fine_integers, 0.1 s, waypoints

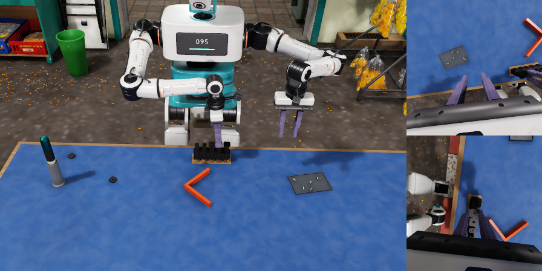R 367 79 92, 8 9 -99, 100 3 8, 27. L 432 330 203, 1 0 -100, 0 -100 0, 41. Base. Camera 1529 54 1082, -77 -2 -64, -4 100 1
36684,7884,9234,-21714,-22533,-1914,2687,43208,33042,20260,-31386,-65,-184,4051,0,0,0

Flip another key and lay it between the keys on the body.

36960,8172,9049,-21870,-22415,-1624,0,43223,33055,20228,-31403,4,-184,4051,5,4,-1
